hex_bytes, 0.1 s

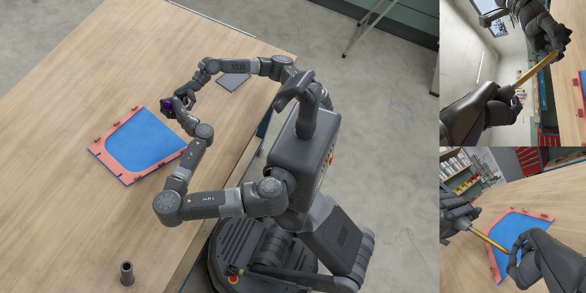R 36 1526 1266, 4 49 -87, -97 23 9, 0, tips 19 42 104, 20 54 106, 6 45 62, -10 43 56, -22 42 51. L -65 1422 1194, -93 32 16, 1 46 -89, 0, tips 36 -63 103, 20 -35 71, 5 -34 71, -9 -30 67, -21 -29 65. Base. Camera 1631, 10 80 59, 99 -12 0

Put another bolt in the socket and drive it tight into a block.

800800800800800800FFF800800800800800800800800800800800800800800800800800800800800800FFF800800800800800800800800800800800800800800800800800800
